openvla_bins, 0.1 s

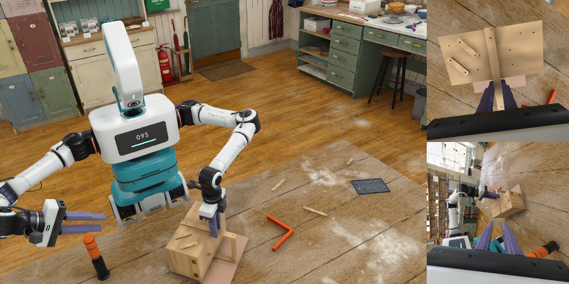R -353 248 1020, 74 15 66, -37 91 21, 28. L 10 330 1221, 8 83 55, 39 -54 75, 20. Base. Camera 1854, -8 -83 -55

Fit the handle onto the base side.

128 128 128 128 128 128 56 128 128 128 128 128 128 70 128 128 128
